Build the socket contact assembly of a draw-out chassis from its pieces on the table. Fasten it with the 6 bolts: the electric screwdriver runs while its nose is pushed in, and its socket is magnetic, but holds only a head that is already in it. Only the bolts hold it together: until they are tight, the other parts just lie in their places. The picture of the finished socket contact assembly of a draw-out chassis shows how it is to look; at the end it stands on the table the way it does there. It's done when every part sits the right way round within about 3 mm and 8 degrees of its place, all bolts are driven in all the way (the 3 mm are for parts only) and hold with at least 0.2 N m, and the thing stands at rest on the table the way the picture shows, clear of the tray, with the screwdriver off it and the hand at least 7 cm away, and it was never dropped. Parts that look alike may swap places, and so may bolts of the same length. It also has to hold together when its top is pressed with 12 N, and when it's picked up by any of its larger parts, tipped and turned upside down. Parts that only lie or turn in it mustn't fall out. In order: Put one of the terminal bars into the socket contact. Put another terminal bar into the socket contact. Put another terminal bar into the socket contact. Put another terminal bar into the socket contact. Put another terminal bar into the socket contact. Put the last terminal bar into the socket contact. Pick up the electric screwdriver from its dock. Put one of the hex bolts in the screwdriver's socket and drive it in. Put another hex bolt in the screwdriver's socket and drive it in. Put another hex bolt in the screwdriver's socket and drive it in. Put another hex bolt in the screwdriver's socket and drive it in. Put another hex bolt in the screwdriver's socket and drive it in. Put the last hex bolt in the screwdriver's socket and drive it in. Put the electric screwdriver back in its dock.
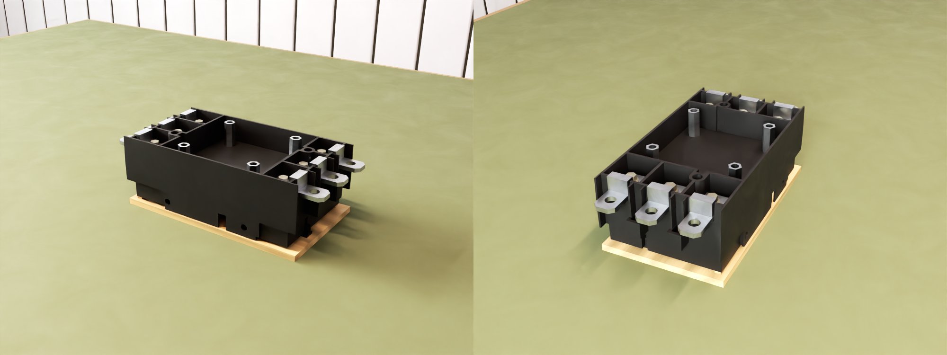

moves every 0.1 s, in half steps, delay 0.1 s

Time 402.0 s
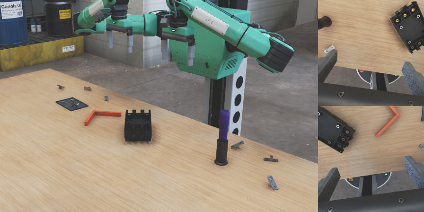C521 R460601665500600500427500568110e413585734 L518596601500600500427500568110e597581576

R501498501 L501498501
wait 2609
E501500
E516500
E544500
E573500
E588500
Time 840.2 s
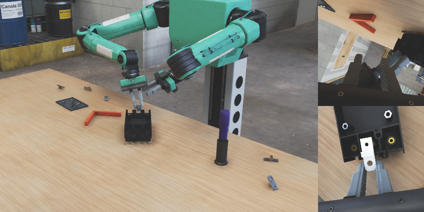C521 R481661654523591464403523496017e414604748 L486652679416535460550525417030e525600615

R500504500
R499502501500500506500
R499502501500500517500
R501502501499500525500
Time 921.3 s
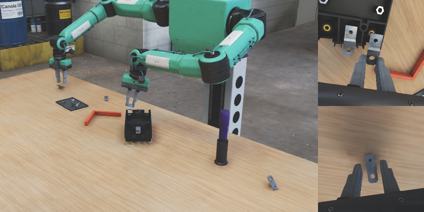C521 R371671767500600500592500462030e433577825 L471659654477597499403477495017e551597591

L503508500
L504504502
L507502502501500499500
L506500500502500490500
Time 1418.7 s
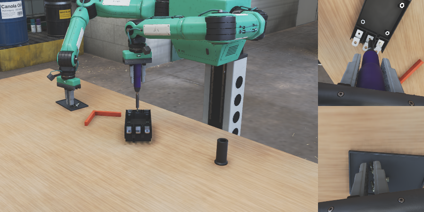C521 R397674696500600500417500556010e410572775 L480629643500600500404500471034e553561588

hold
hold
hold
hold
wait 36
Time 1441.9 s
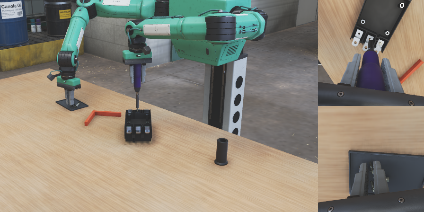C521 R397674696500600500417500556010e410572775 L480629643500600500404500471034e553561588

R501508499 L506508500
R501510499 L506506500
R501510499e499514493 L507506502
R501508499 L506504500e497500500
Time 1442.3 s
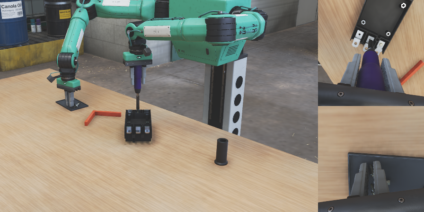C521 R397676695500600500417500556010e410573774 L480631643500600500404500471034e554562588

R501504501e500516497 L504502502
R501502501500500500490 L501500504e494498503
Re501516501 L501502504
L497494500e494496503
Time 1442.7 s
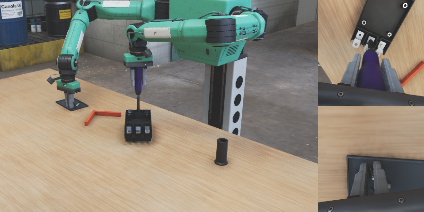C521 R397678695500600500417500556010e410575775 L481632644500600500404500471034e553563588

Re499506496 L500500497
L503500494
L504500493
L507500496
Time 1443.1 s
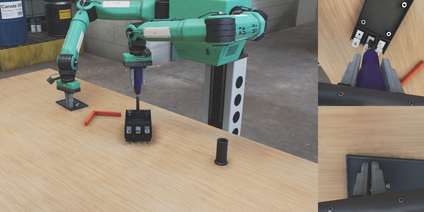C521 R396678696500600500417500556004e410575775 L480632644500600500404500471034e553563588

R503494500 L509500497
R503486500 L508500500
R503474500 L506500503
R504466502
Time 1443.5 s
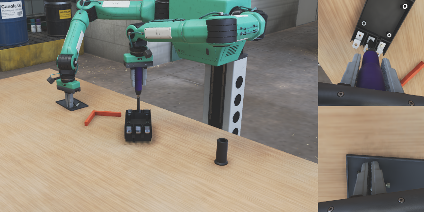C521 R396677696501600500417501556004e410575775 L481632643500600500404500471034e554563587

R504474502 L503496503
L500498500
R503496500
hold
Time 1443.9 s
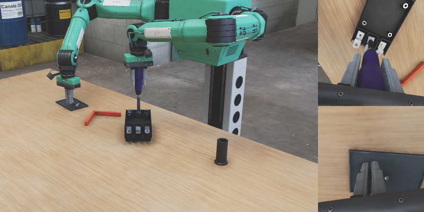C521 R397673696501600500417501556004e411573777 L481632644500600500404500471034e554563588

hold
hold
hold
hold
hold
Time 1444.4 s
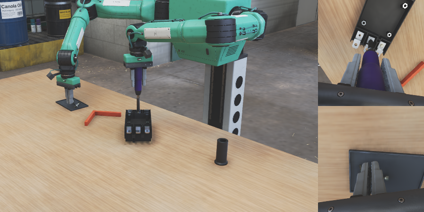C521 R397673696501600500417501556004e411573777 L480632643500600500404500471034e554564588

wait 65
R504492496
R509480492499504499500 L503500500
R516472482497510497500 L503504500
R526474469497518491500 L503506500
R538478458496526487500 L504504502
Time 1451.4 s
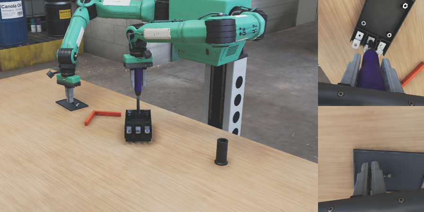C521 R398670694502600499419502559004e411573777 L480633643500600500404500471034e554564588

R541480453493532484500 L503502503
R542484451495532483500e496500470 L501500504
R544486450496532482500 L500500503
R544490450496534482500 L500500500
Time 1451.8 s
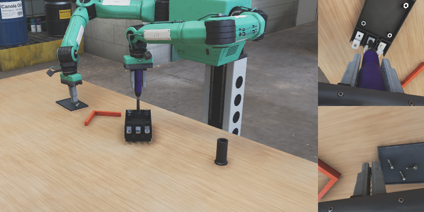C521 R406666684512599494434512574004e410573772 L480634644500600499404500471034e553564588

R545494449496534482500 L500500497
R546494447498534480500 L502500496
R546496447499532482500 L504498496
R546496447500532480500e500510459 L506498497
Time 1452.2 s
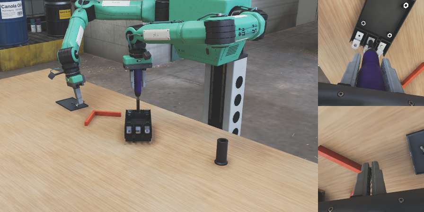C521 R415665674523597488456521587004e409574765 L480634643501600500404501471034e553565588

R546496447499532479500 L507498499
R545498449501532477500 L507500502
R544502450503532477500 L506500506
R542498449505530479500
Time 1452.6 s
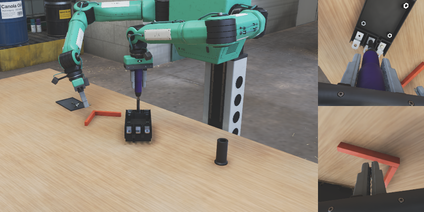C521 R424665663534592482481525595004e409577758 L481634643499600500404499471034e554564587

R542498449505530479500e502514459 L501498501
R545498449503530477500 Le497506503
R542496449506530478500
R539494449508528476500 L501498501
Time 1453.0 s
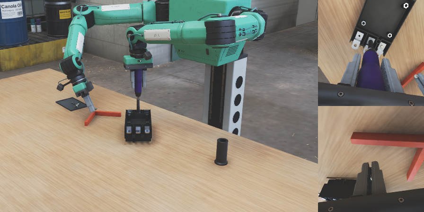C521 R432666652544587477507523597004e410580750 L480634644500600500404500471034e553564588

R544500450508528476500
R544500450508528476500 L503498500500500500500
R545498452509528475500
R544496453509524475500
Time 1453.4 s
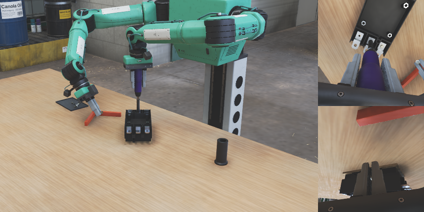C521 R441665641553580472530513594004e411584742 L480634644500600499404500471034e553564588

R541498458508520479500
R536498463507516485500
R527498474503510492500e509504469
R519496482500504497500
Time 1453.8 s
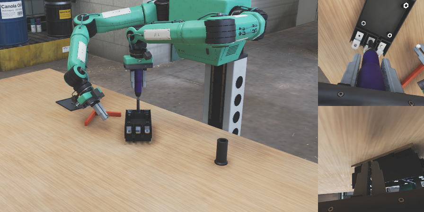C521 R449665632561573468545501589004e413589736 L480634644500600500404500471034e553564588

hold
hold
hold
hold
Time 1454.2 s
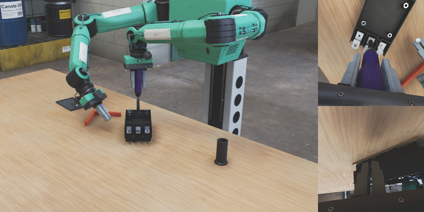C521 R451665629561572467547501588004e414588733 L480634644500600500404500471034e553563588

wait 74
L501500501
L501506501
L503512500
L503514500
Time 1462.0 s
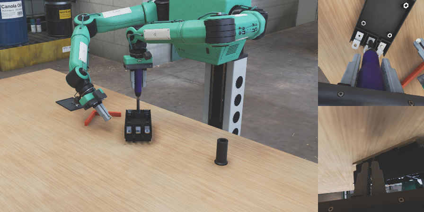C521 R451665629561572467547501588004e414588733 L480634644500600499404500471034e553564588

L501514499
L503512497
hold
hold
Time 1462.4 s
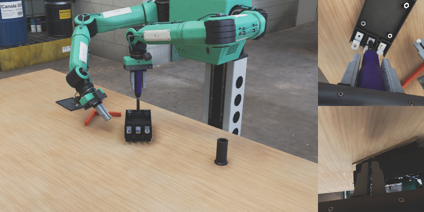C521 R451665629561572467547501588004e414588733 L480635644500600500404500471034e553564588

L504512499
hold
L506512500
hold
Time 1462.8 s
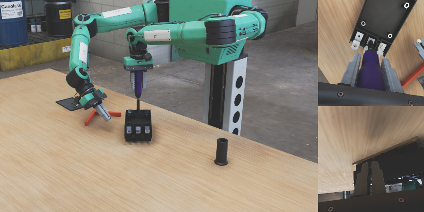C521 R451665629561572467547501588004e414588733 L480635643500600500404500471034e553565588

hold
L504512499
hold
L503512500
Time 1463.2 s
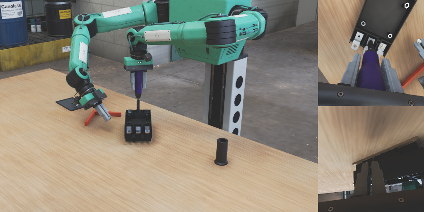C521 R451665629561572467547501588004e414588733 L481636644499600500404499471034e553565587

hold
hold
L503512500
hold
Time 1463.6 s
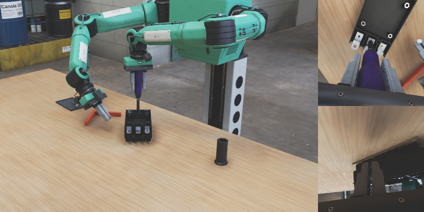C521 R451665629561572467547501588004e414588733 L480636644500600500404500471034e553565588

hold
L503512500
hold
L503512500
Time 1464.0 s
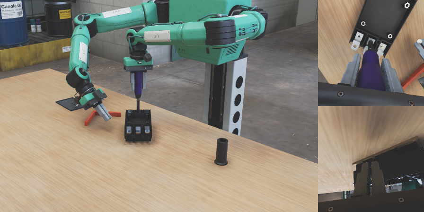C521 R451665629561572467547501588004e414588733 L480636644500600500404500471034e553565588

L504512502
hold
hold
L503512500
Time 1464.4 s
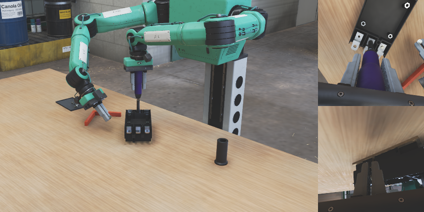C521 R451665629561572467547501588004e414588733 L480636644500600499404500471034e553565588

hold
hold
hold
hold
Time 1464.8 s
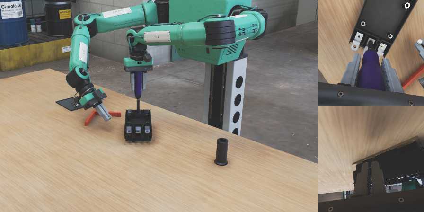C521 R451665629561572467547501588004e414588733 L480636644500600500404500471034e553565588

hold
hold
hold
hold
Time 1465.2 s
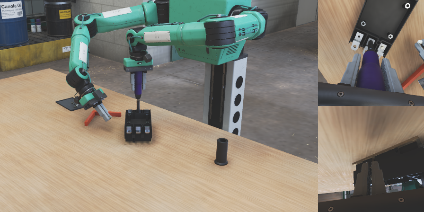C521 R451665629561572467547501588004e414588733 L480637644500600500405500470034e553565588

hold
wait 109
L504506499
L504502499
L504492499
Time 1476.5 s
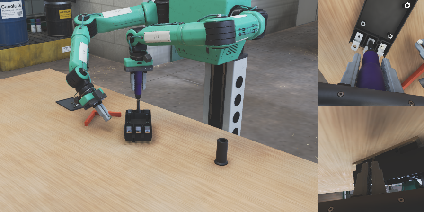C521 R451665629561572467547501588004e414588733 L480636644500600500404500471034e553565588

L506484497
L506474497
L506460494500498503500
L505454487503498509500
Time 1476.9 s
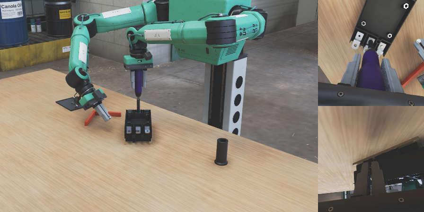C521 R451665629561572467547501588004e414588733 L481633643500600500404500471034e554564587

L499462470511494520500
L493472455516492529500
L487486443518490533500
L482496443518490533500e576534472
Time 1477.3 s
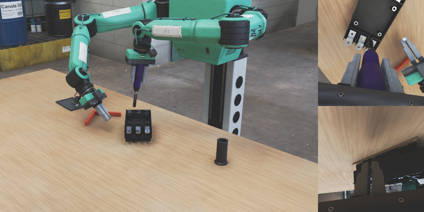C521 R451665629561572467547501588004e414588733 L480626636484598508407488466034e564564583

L479506443518492530500
L477510447519492529500
L477518450519492529500
L480526459519492529500
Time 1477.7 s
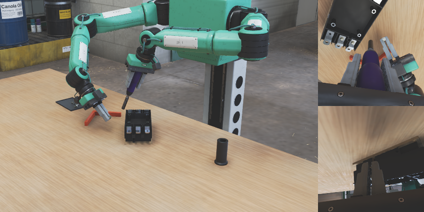C521 R451665629561572467547501588004e414588733 L475628624463591519414474457034e579572577

L482530470515494524500
L485532484511496517500
L486524500507498510500
L490516507
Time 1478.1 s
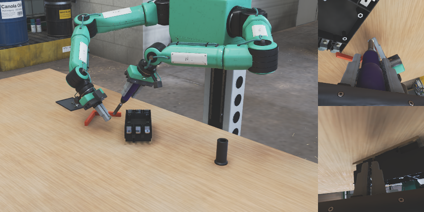C521 R451665629561572467547501588004e414588733 L471635618449582526420466451034e587583576

hold
hold
hold
hold
hold
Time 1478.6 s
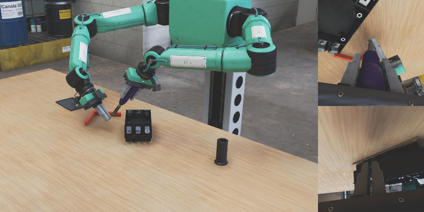C521 R451665629561572467547501588004e414588733 L470636619448581527420465451034e587585577

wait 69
L500498503e493496501
L496500504
L493502504
R501498501 L496504504
L496502504
